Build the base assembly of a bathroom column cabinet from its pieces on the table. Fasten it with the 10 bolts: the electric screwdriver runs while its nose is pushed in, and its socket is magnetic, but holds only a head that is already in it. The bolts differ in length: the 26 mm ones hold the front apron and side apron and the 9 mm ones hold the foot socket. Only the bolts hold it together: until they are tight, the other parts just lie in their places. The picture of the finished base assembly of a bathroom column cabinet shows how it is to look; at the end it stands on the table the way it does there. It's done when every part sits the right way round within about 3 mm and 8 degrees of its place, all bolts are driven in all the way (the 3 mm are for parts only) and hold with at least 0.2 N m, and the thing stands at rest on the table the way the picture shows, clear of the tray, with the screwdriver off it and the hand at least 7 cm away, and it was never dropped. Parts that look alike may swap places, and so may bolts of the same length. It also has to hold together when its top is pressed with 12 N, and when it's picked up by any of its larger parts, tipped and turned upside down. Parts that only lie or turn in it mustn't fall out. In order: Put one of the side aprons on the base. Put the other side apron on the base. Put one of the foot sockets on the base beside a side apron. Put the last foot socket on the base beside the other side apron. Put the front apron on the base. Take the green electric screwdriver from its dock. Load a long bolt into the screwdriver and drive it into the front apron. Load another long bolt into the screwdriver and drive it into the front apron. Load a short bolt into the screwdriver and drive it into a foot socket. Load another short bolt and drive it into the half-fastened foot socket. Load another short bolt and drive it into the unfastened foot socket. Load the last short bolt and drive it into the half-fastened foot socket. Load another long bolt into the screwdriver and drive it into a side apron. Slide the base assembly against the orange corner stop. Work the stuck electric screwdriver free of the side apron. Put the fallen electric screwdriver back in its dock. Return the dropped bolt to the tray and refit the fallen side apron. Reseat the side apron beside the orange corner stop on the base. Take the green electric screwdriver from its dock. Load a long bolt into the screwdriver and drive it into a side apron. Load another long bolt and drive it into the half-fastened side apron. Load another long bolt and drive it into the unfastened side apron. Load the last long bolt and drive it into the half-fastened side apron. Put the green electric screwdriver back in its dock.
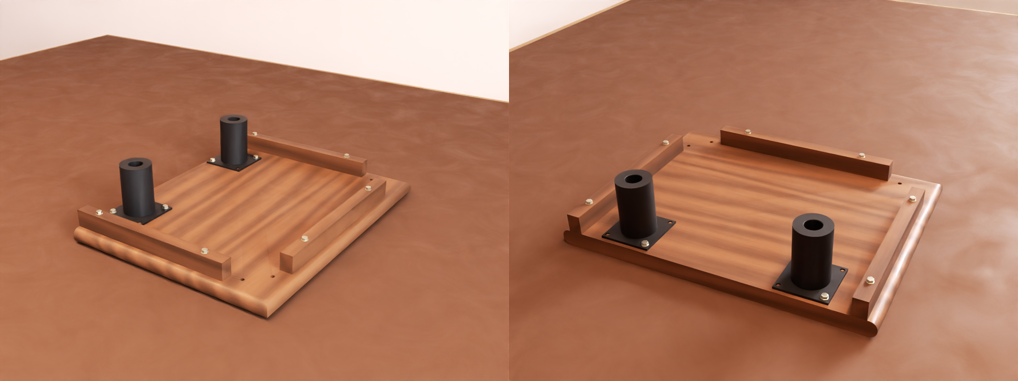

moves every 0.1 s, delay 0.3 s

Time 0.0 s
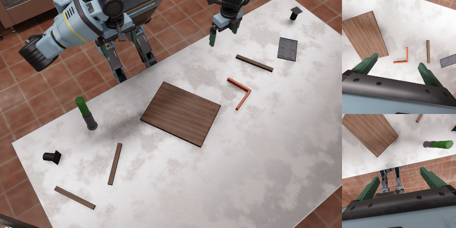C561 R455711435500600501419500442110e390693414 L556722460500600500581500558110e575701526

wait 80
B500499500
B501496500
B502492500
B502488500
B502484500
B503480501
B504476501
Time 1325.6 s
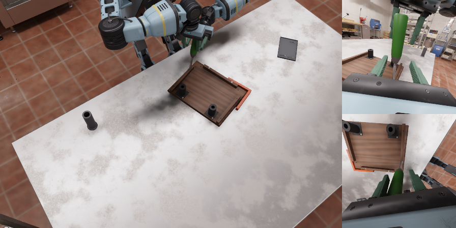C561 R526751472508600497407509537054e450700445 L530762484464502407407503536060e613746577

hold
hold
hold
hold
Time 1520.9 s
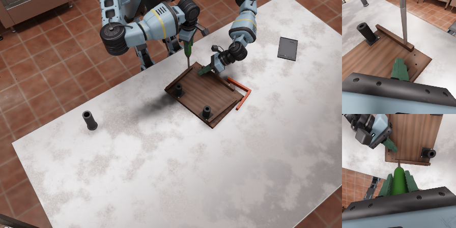C561 R524754475508600498459501409033e450708444 L538794470422561486511535593000e597743550

L502504503
L502497501502499498500
L501489497502498498500
L499488487503496497500
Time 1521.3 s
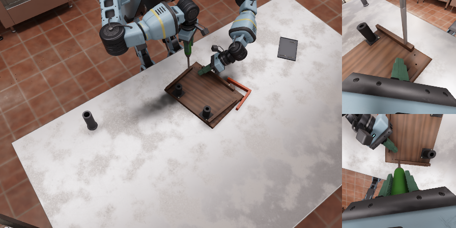C561 R524754475509600497459501409033e449708444 L538794470422561486511535593000e597742550

L497494478504493496500
L496500475505492495500
L496501474505492495500
L497502478504492496500
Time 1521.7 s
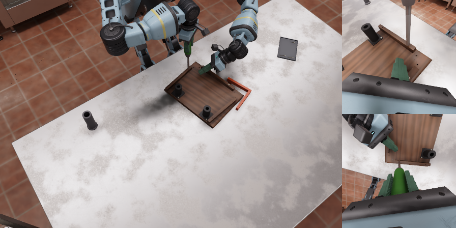C561 R524754475507600497459501409033e450707444 L538790466425565485508531595000e596738546

L499504483503494497500
L500506490502496498500
L500507496
L500505500
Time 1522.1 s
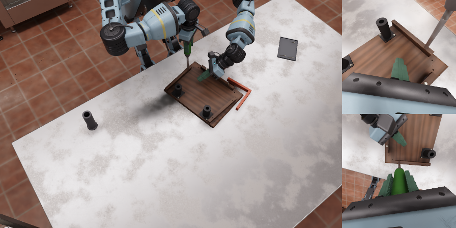C561 R523754475507600497459500409033e450707444 L537791456431570481498524597000e589736539

hold
L500501500
hold
hold
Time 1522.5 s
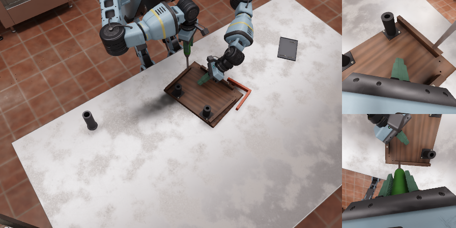C561 R524754475506600498459500409032e450707444 L537793454433571481496523597000e588736538

hold
L500501501
L500502501
L500504501
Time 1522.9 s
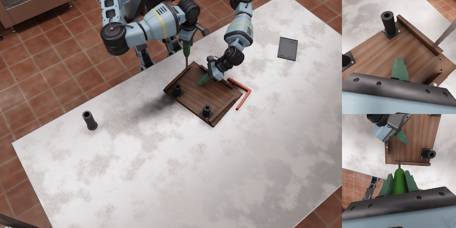C561 R523754475506600497459500409033e450707444 L537793454433571481496523597000e588736538

L500504500
L500505500
L500506500
R500499500500500500500 L500500500500500500500
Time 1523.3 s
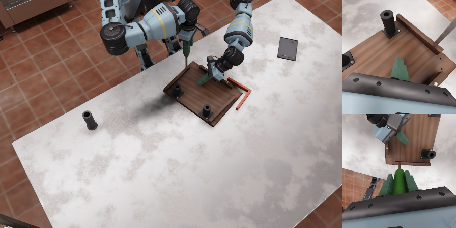C561 R523754475507600497459500409033e450707444 L537794454433571480496523597000e588737538

hold
hold
hold
hold
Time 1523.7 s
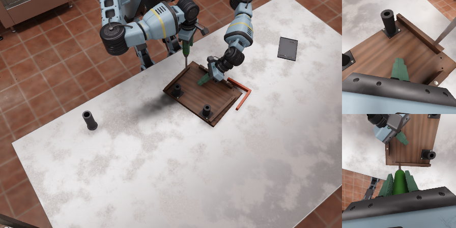C561 R523754475508600496459499409033e450707444 L537794454432571480496523597000e588737539

hold
hold
hold
R499500500501500501490 L499502501
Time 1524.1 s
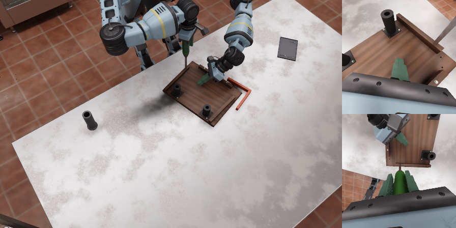C561 R524754474508600496459499409032e450707444 L537794454433571480496523597000e588737539

R499501500501500501471 L499504501
R500501501 L500505501
R500500500500500500500 L500500500
hold
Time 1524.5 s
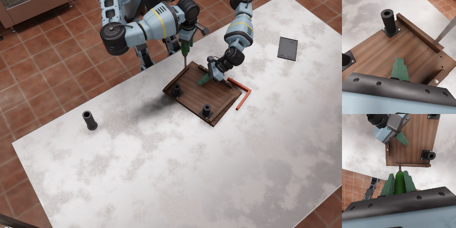C561 R523754474508600496459499409014e450707444 L537794454432571480496523597000e588737539

hold
hold
hold
hold
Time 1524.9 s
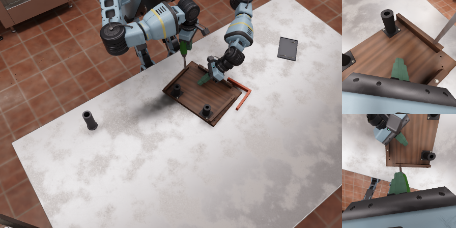C561 R524754474508600496459499409000e450707444 L537794454432571480496523597000e588737539

hold
hold
hold
hold
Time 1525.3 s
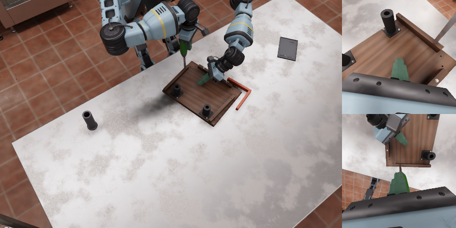C561 R524754474507600496459499409000e450707444 L537794454432571481496523597000e588737539

hold
hold
hold
hold
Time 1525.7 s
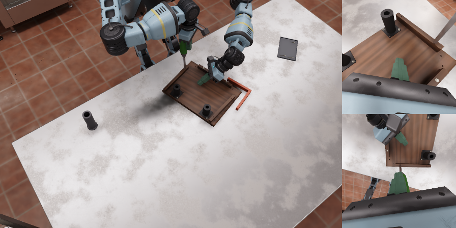C561 R524754474507600496459499409000e450707444 L537794454432571481496523597000e588737538

hold
hold
hold
hold
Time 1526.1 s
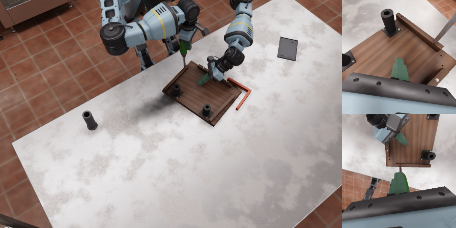C561 R524754474507600496459499409000e450707444 L537794454432571480496523597000e588737539

hold
hold
hold
hold
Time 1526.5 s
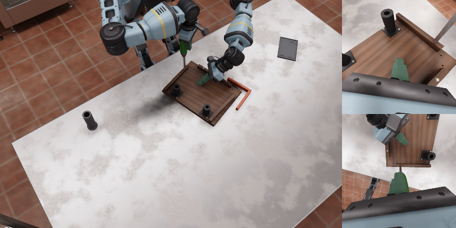C561 R524754474507600496459499409000e450707444 L537794454432571480496523597000e588737538

hold
hold
hold
hold
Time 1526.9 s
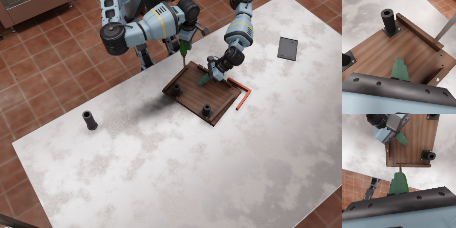C561 R524754474507600496459499409000e450707444 L537794454432571480496523597000e588737539

hold
hold
hold
hold
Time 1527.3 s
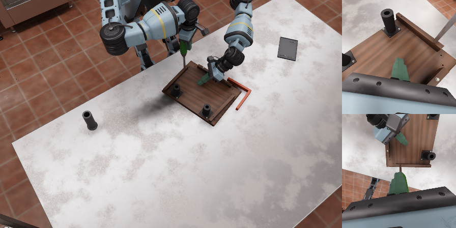C561 R524754474507600496459499409000e450707444 L537794454432571480496523597000e588737539

hold
hold
hold
hold
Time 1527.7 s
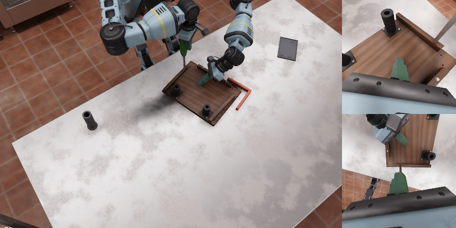C561 R524754474507600496459499409000e450707444 L537794454432571480496523597000e588737539

hold
hold
hold
hold
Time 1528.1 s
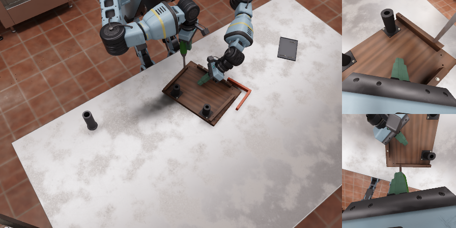C561 R524754474507600496459499409000e450707444 L537794454432571480496523597000e588737539

hold
hold
hold
hold
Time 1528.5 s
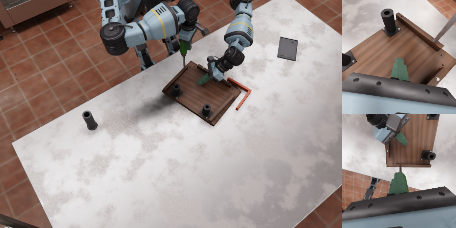C561 R524754474507600496459499409000e450707444 L537794454432571480496523597000e588737539

hold
hold
hold
hold
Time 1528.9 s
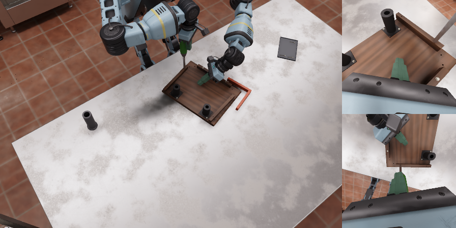C561 R524754474507600496459499409000e450707444 L537794454432571480496523597000e588737539

hold
hold
hold
hold
